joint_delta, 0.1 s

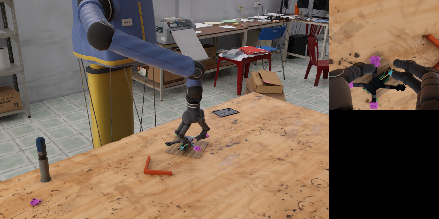R joints 87 29 -110 89 -67 -2 -104, 800 -142 99, -1 2 -100, -28 -96 -2, 40, tips 0 -32 159, 15 31 160, -15 30 160. Torso joints 816. Base. Camera 1869 -1244 893, -70 60 -38, 65 76 0

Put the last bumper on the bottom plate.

R500500500501500500500501t500500500i500500500m500500500 B500471500
